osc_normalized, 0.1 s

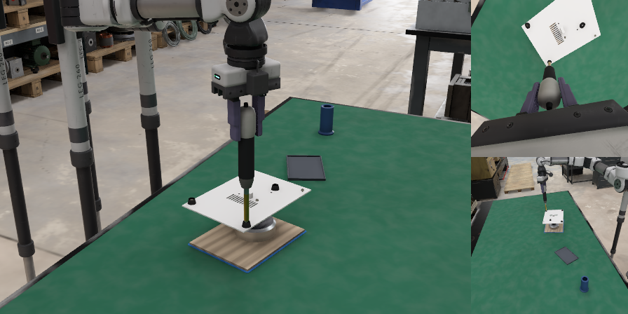R 709 -362 289, 0 0 -100, 50 86 0, 35. Base. Camera 1153 -1236 670, -43 81 -40, 88 47 -1

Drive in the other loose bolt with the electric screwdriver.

[0.000, 0.000, 0.019, 0.000, 0.000, 0.000, 0.55, 0.000, 0.000, 0.000]
